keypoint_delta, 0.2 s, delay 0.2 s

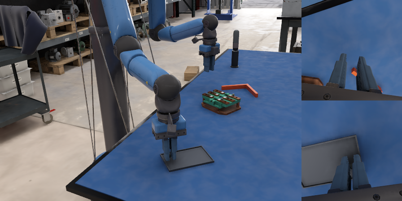R 30 531 808, 0 100 -3, -97 -1 -23, 10. L 264 463 1454, 0 100 0, 82 1 57, 22. Base. Camera 559, -2 39 92, 100 6 0

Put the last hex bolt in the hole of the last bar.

R527472579487490436507488442 L500500501 B500500500
